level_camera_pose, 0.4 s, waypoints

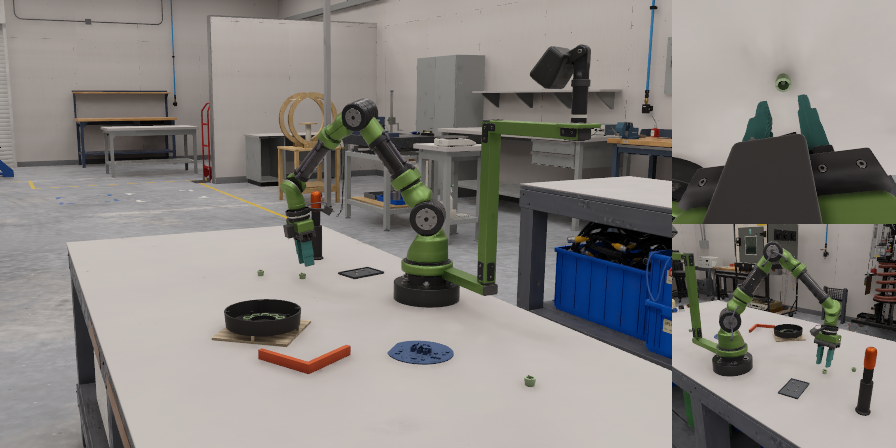R -87 459 2010, 16 99 6, -42 1 91, 33. Camera 513, 0 17 98, 100 0 0
R478615753516599506458501591033

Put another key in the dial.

R477617752513599506456500590033
